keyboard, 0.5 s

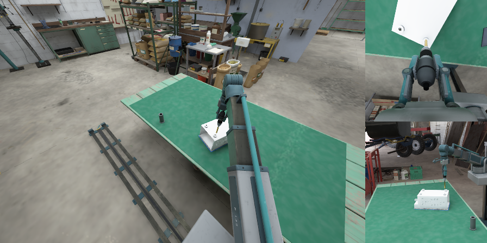R 230 505 520, 0 100 0, 83 0 -55, 29. Base. Head 44 46. Camera 811, 0 72 70, 100 0 0

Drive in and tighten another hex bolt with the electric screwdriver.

> a5 f3 s4 e1 x29
